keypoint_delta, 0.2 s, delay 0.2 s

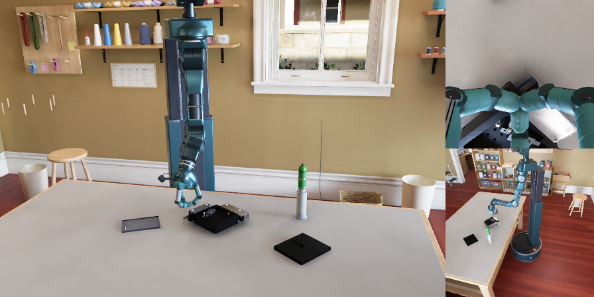R -162 716 1498, -1 100 0, 48 1 88, 1, tips 0 -9 136, 8 4 136, -7 4 136. Base. Camera 1548, -1 30 95, 100 3 0

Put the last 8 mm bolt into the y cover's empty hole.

R536507510508500503497500497t500501499i498499499m501499499 B500500500
